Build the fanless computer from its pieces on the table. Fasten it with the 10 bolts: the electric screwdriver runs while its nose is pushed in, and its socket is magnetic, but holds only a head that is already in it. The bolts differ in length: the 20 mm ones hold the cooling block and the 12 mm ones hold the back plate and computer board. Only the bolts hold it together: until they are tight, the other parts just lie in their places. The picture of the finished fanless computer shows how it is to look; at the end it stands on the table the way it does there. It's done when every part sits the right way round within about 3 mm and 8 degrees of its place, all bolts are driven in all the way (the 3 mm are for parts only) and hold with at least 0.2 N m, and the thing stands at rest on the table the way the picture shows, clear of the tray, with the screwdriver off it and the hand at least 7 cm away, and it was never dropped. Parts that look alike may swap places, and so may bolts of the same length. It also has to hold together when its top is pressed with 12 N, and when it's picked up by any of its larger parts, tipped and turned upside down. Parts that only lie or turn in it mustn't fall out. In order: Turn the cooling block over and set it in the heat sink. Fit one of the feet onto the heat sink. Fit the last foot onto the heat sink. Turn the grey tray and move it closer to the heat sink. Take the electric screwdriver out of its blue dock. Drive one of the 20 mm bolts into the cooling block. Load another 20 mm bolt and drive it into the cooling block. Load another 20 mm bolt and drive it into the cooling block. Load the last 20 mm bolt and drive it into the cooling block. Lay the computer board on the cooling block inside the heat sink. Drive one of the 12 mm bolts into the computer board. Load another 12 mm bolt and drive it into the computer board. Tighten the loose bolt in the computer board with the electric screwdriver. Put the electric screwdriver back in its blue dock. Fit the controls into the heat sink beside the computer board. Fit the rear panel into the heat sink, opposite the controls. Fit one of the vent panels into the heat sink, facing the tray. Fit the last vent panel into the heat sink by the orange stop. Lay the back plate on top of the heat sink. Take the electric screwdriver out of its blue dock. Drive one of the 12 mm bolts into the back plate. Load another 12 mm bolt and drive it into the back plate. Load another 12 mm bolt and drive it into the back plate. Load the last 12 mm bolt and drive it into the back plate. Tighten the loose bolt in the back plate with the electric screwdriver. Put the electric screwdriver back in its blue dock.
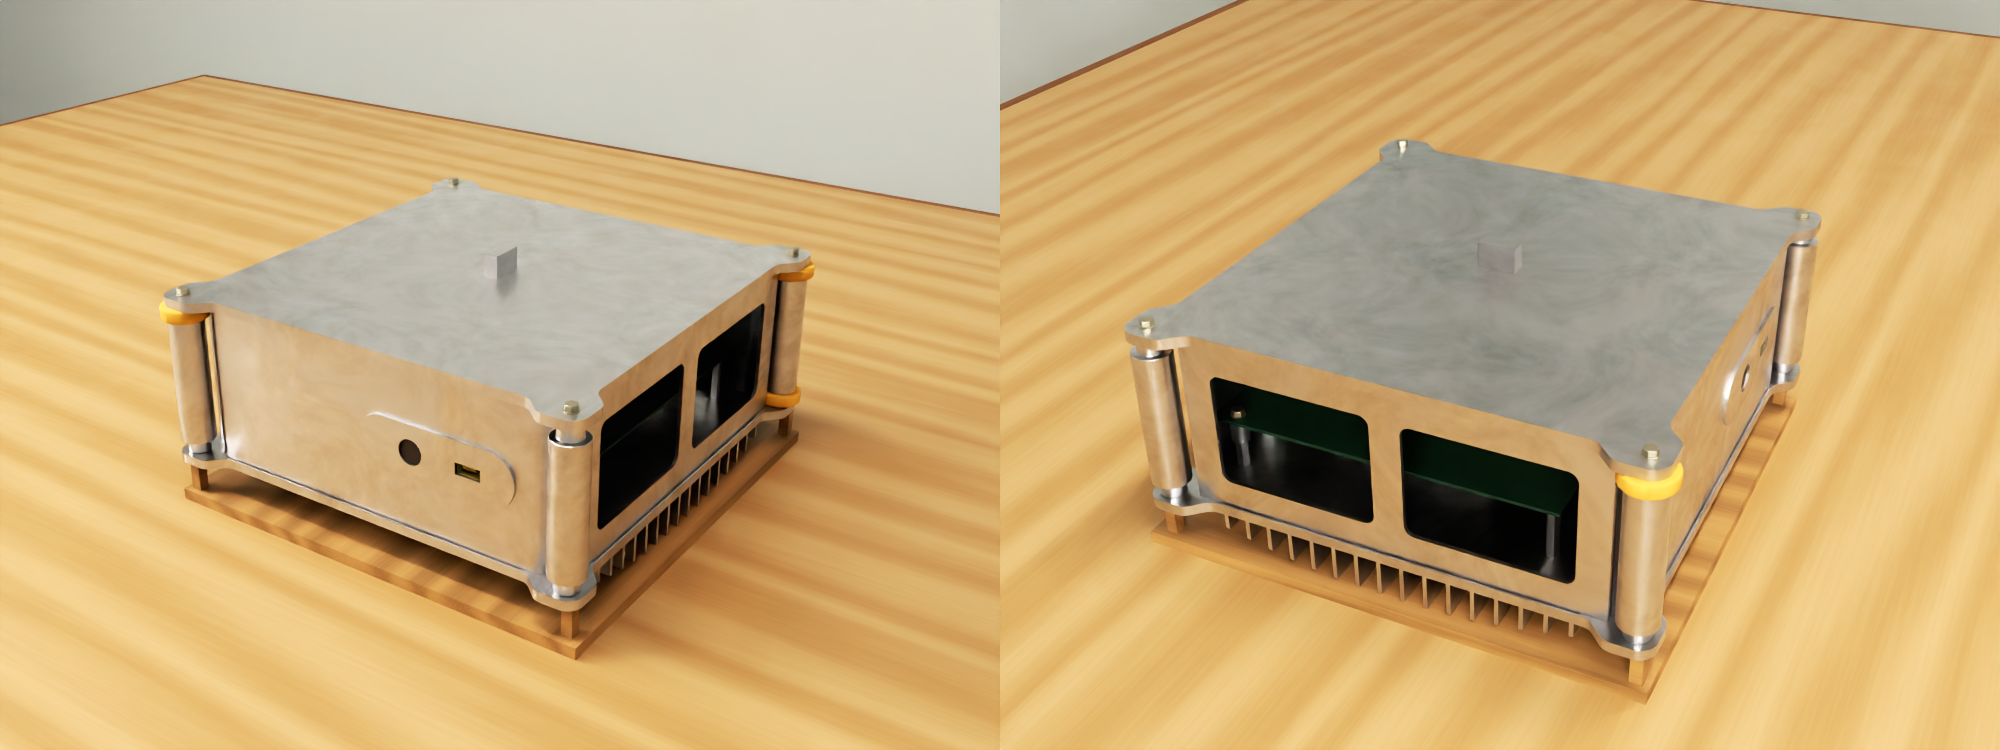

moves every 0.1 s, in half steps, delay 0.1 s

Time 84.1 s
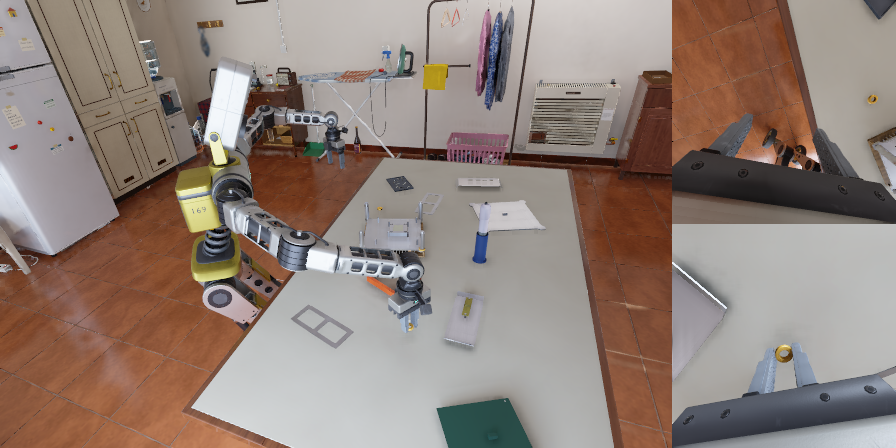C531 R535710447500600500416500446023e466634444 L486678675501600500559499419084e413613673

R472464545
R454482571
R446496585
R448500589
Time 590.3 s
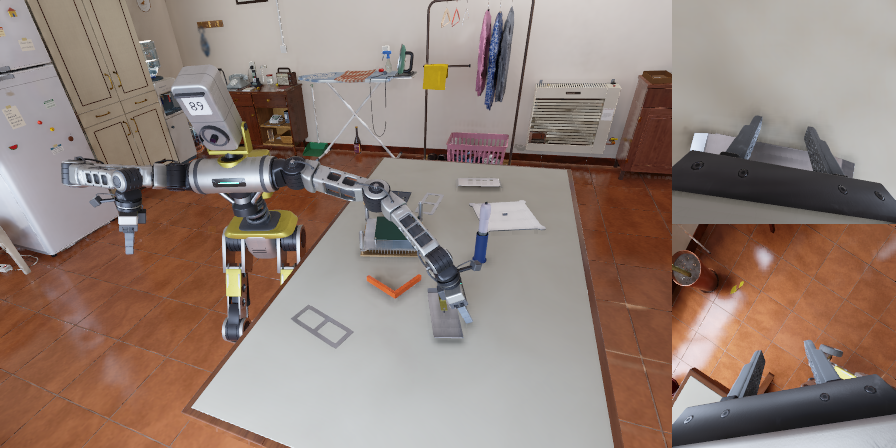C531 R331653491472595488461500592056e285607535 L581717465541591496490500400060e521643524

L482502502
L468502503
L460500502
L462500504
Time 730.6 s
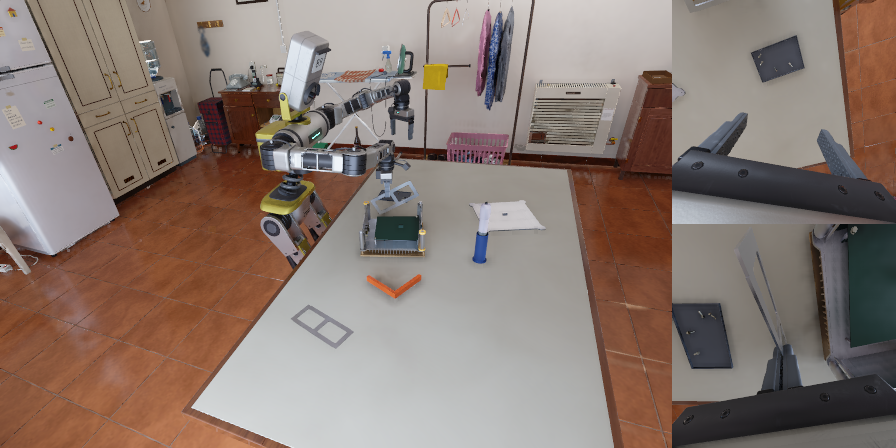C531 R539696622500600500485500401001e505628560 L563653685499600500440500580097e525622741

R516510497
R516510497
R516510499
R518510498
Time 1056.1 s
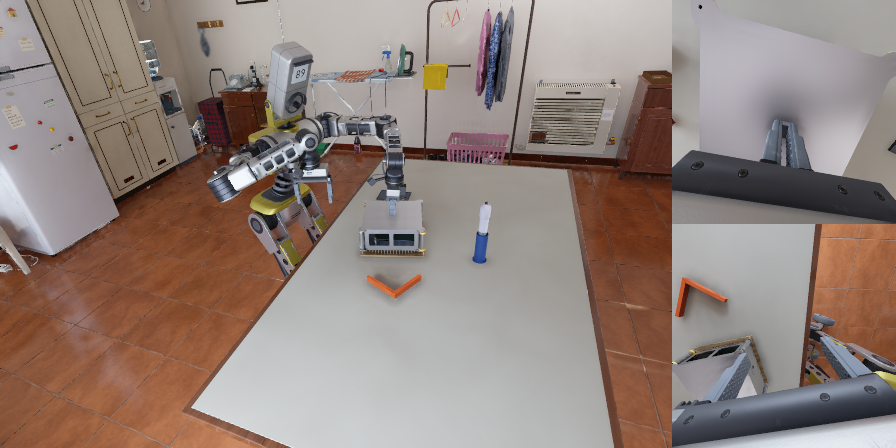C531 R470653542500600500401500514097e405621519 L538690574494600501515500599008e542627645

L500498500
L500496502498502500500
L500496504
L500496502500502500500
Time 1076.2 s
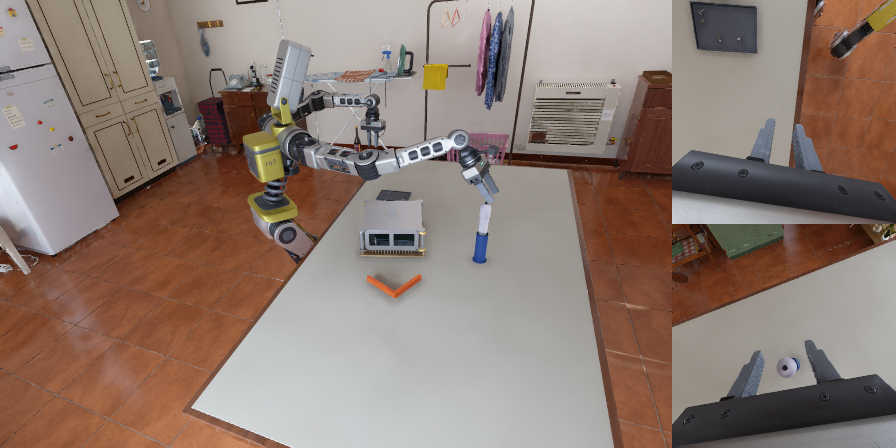C531 R614656527549582470448500414057e518628550 L532673715497600494415500552026e467618746

R500564504
R500566502
R500564504
R500552502
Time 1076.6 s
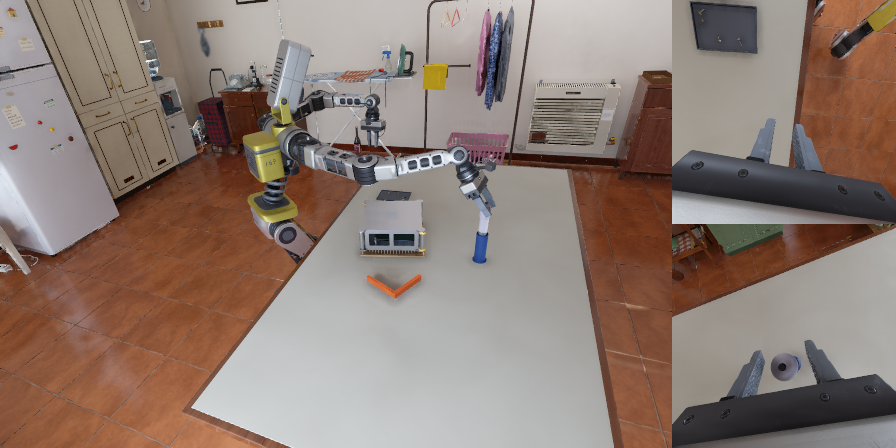C531 R614670528549582470448500414057e515631548 L532673715497600494415500552026e467618746

R498534500
R498518500
hold
hold
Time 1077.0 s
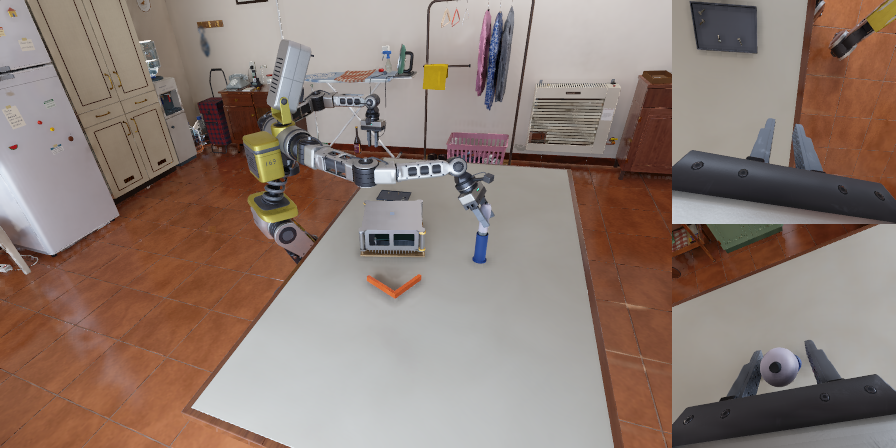C531 R614678528549582470448500414057e515633548 L532673715497600494415500552026e467618746

R500498500500500500460
R500498500500500500460
R500500500500500500476
hold
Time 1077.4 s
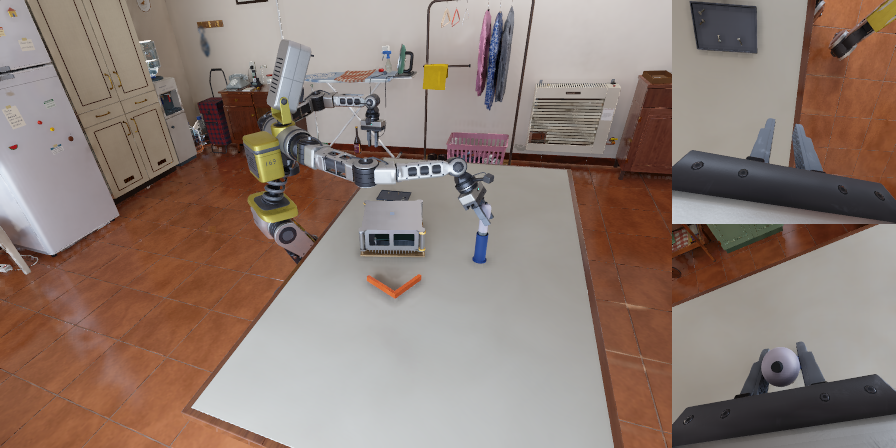C531 R614678528549582470448500414035e515633548 L532673715497600494415500552026e467618746

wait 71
R500492500
R500476498
R500450498
R500426502
R502414502
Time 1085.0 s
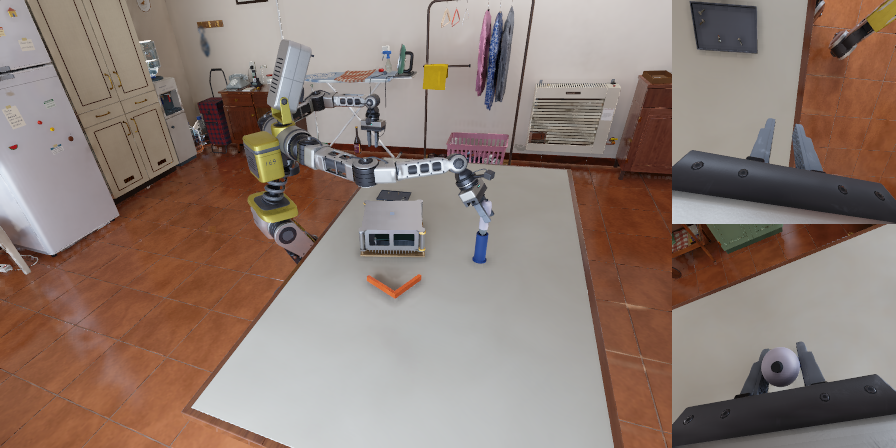C531 R614673528549582470448500414035e515632548 L532673715497600495415500552026e467618746

R502410502
R500410502
R498412504
R490424517500498500500
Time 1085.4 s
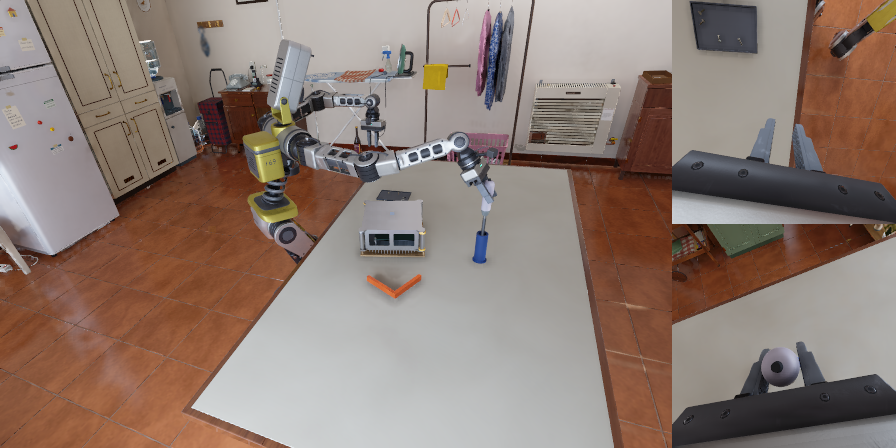C531 R614654528549582470448500414035e518628550 L532673715497600495415500552026e467618746

R474446545500496500500
R458468568500494498500
R451484581500494500500
R450492587500494502500
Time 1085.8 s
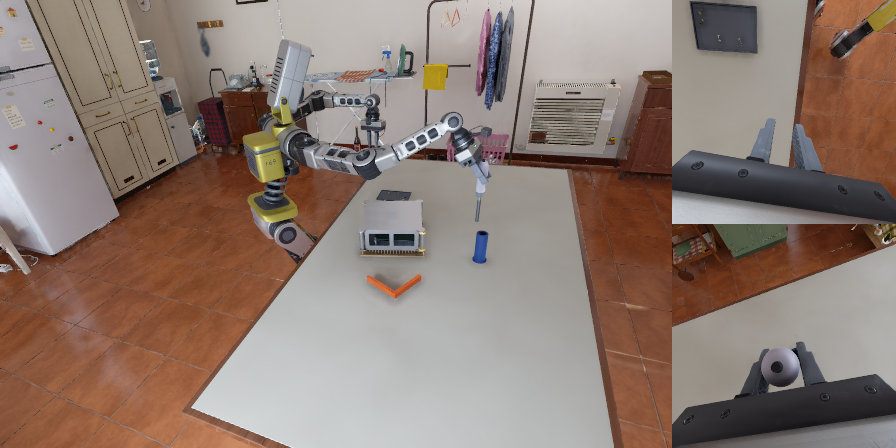C531 R609642536550582471451500413035e516626548 L532673715497600494415500552026e467618746

R450494591500494502500
R450494591502492500500
R446494589502492500500
R444492590500494502500
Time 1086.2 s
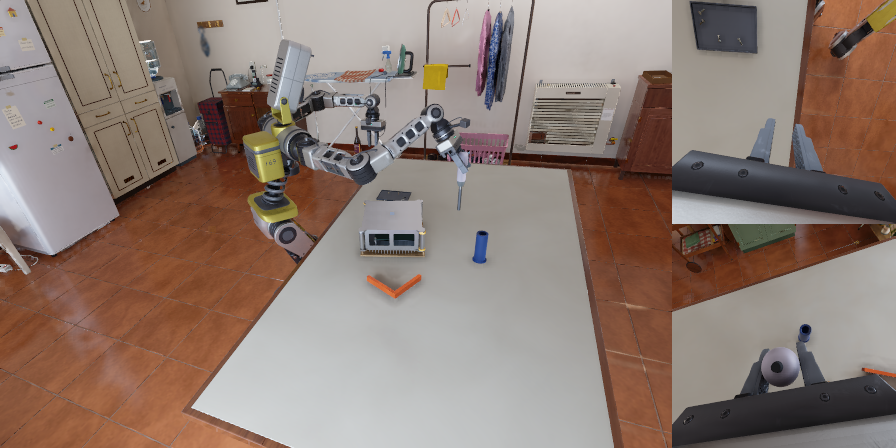C531 R598640555551582474455500411035e511628544 L532673715497600494415500552026e467618746

R446492591500494502500
R448492591502492502500
R446494589502492502500
R444494590500494500500e515490515
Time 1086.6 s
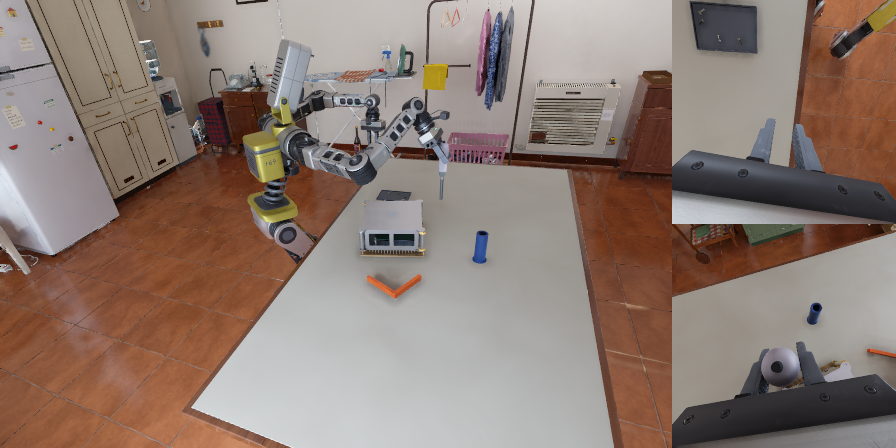C531 R587638574552582477460500409035e511628544 L532673715497600494415500552026e467618746

R446494591500494500500
R446494591500492502500
R446494593502492502500
R446492593502494500500e536482541
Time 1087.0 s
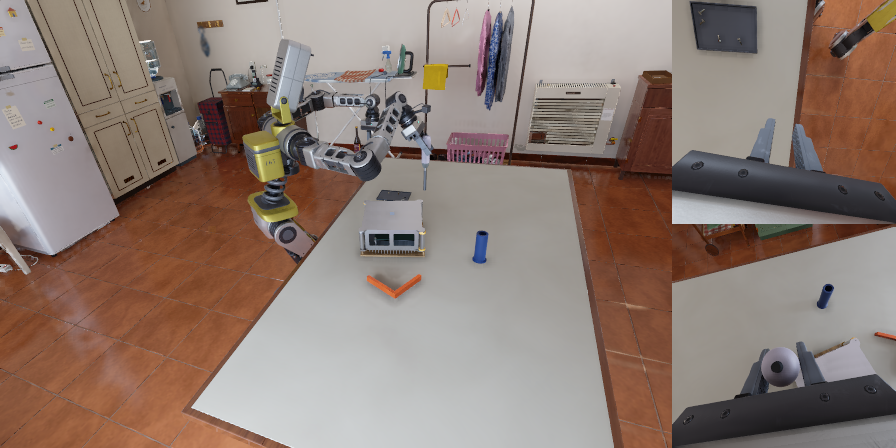C531 R575637593553582479464499407035e515626548 L532673715497600495415500552026e467618746

R448492593500494500500e534468543
R450492589500492502500e530458543
R450494585500492502500e526452546
R448494585500494500500e523450550
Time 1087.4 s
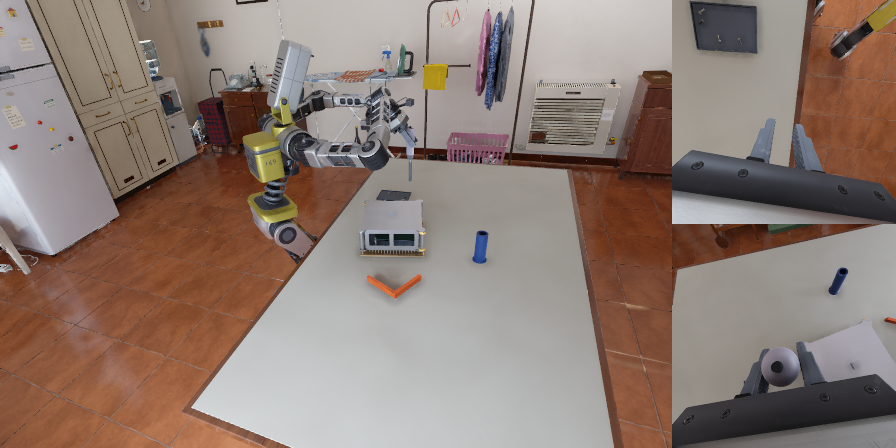C531 R564635612554582482469500405035e523620557 L532673715497600494415500552026e467618746

R446494587500494500500e521446558
R446492585500492500500e516440561
R451492579e510438559
R460494566500494500500e501442552
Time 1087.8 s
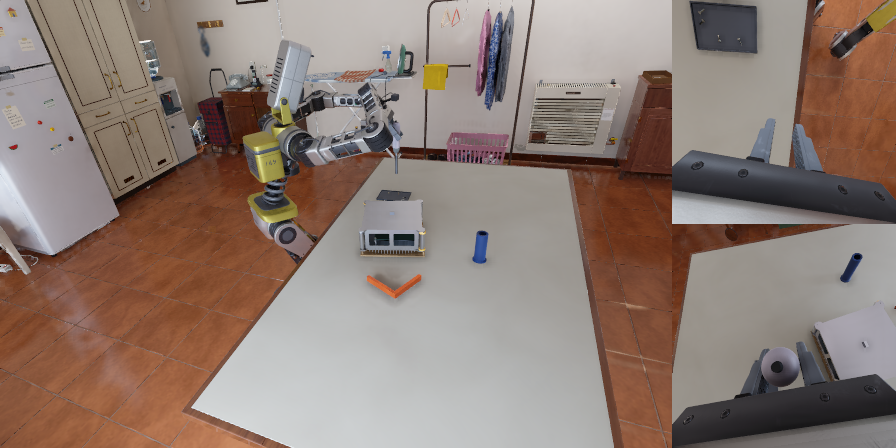C531 R553634631556582485474500403035e527608569 L532673715497600494415500552026e467618746

R472496549e495454537
R483498530e492468521
R491498513
hold
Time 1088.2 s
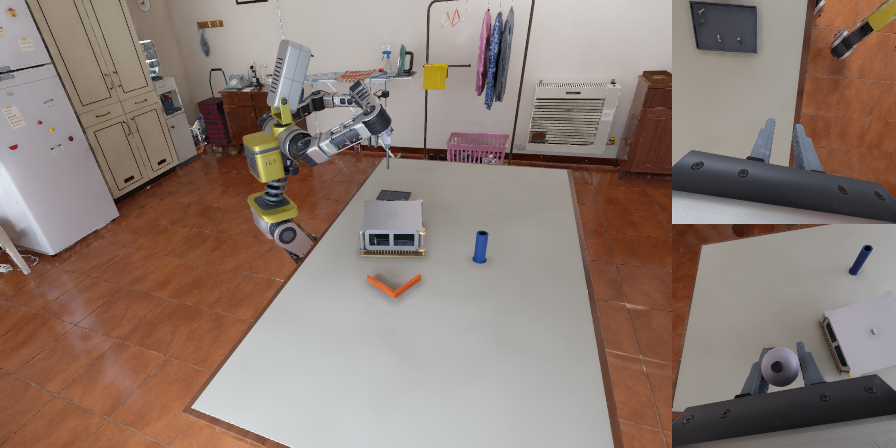C531 R546633641556582486476499403035e527598578 L532673715497600495415500552026e467619746

hold
hold
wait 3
R500498498 L502500498 B500500494
R499498488500502500500 L507500489500504500500 B499500484
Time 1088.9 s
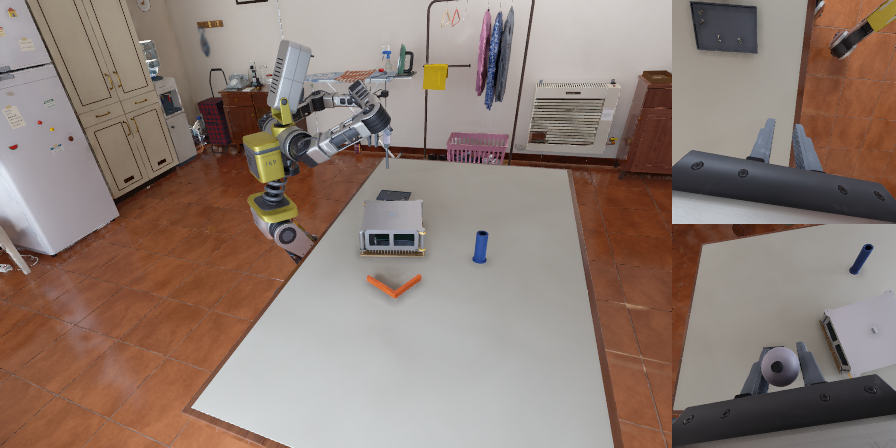C531 R546633642556582486476499403035e526597579 L532673715497600494415500552026e467619746

R497500472502506500500 L514500475500506500500 B498500472
R496498462502508500500 L519500464500508500500 B498500461
R496498458500510500500 L520500460500510500500 B498500451
R494498462500510500500 L519500462500510500500 B497500443
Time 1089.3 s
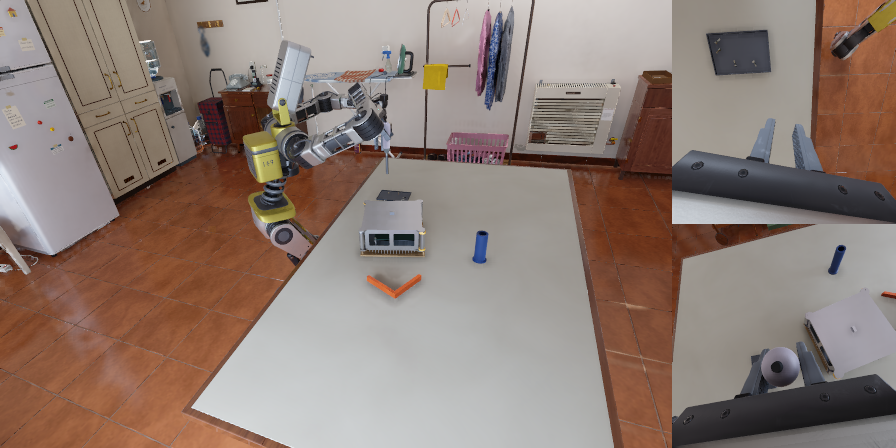C531 R544633624554582479463500407035e519599567 L540673699496600495423500564026e477619738

R491500465500508500500 L513500465500508500500 B496500436
R489498469500508500500 L509498467500508500500 B496500429
R490498475500506500500 L507500471500506498500 B496501425
R490498481500506502500 L506500477500506498500 B496501422
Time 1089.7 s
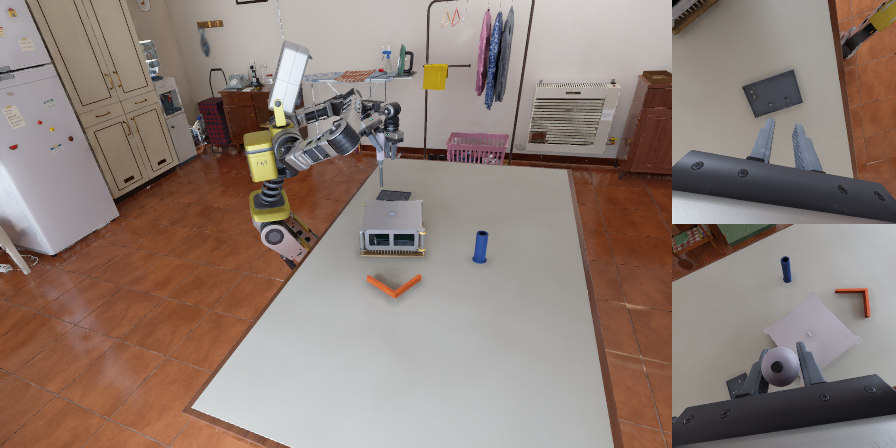C531 R533633594546582466440500420035e499601545 L549673666494600496442500582026e495620718

R491498489 L503500486 B496500421
R495498492500502500500 L499500490 B496500422
B496500424
R503498506 L501500506 B496500429
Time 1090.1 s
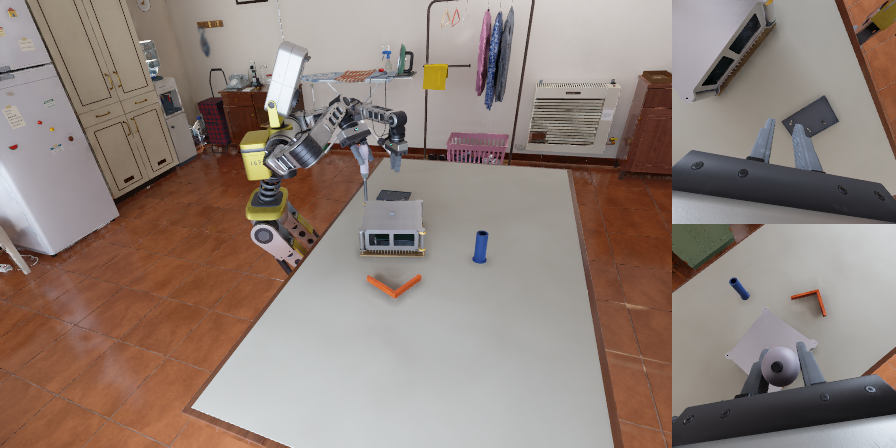C531 R515633567535582455422500438035e470602529 L549673633494600497465500594026e508620696

R507498511498498500500 L501500514500498500500 B496500435
R511498515498496500500 L504500522500496500500 B497500442
R516498519500494500500 L506498526500494500500 B497500450
R522498522500492500500 L507498531500492500500 B498500460
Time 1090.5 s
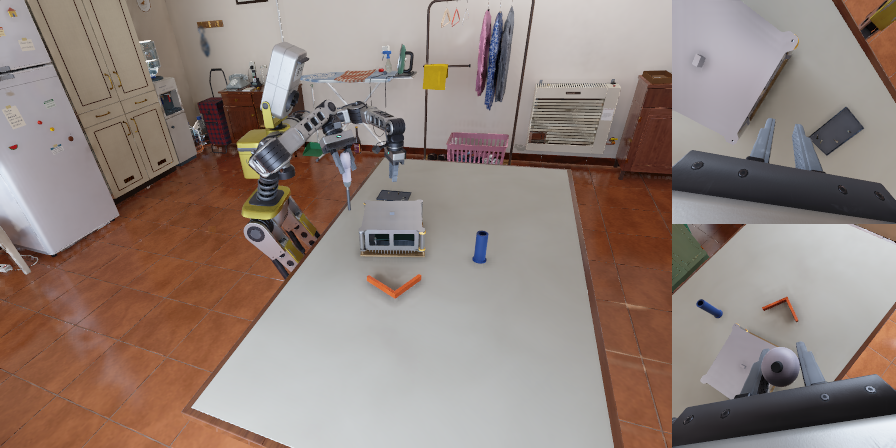C531 R500633554528582450413500451035e446601523 L544673614494600499480500598026e516620680

R526498524500492500500 L508500537500492500500 B498500471
R531498527500490500500e523484514 L512500541500492500500 B499500482
R533498527500490500500 L512500543500490500500
R528498525500490500500 L510500541500490500500
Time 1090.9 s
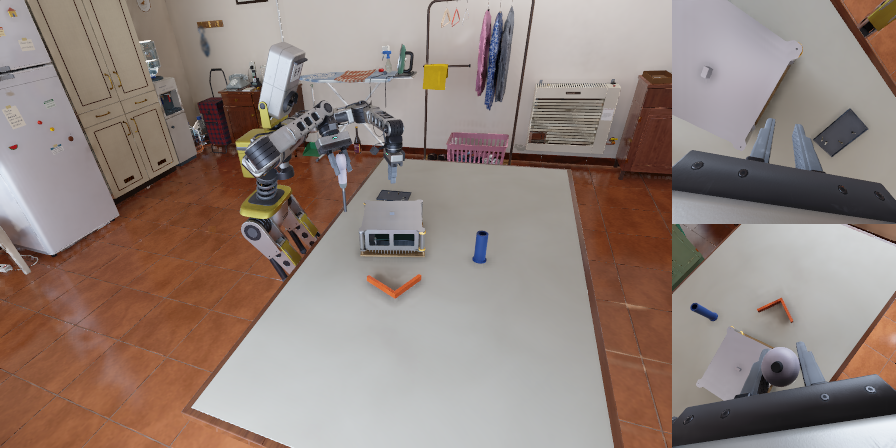C531 R497633552527582449412500453035e439599523 L543673611494600499483500599026e520619678

R524498522500492500500 L509502533500492500500
R513498513 L504500520
R505498506
hold
